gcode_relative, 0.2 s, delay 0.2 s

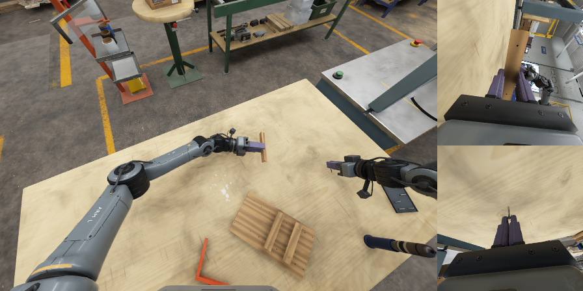R 426 -493 103, 43 9 -90, -19 98 0, 6. L 513 -197 88, -4 -99 -13, 0 -13 99, 28. Base. Head 0 64. Camera 222 0 711, 44 0 -90, 0 -100 0

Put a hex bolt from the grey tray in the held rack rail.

T1 G91 G1 X6.1 Y46.1 Z5.8 A-0.1 B-0.3 C11.0 S0.0
T2 G91 G1 X0.0 Y0.0 Z0.0 A0.0 B0.0 C0.0 S0.3
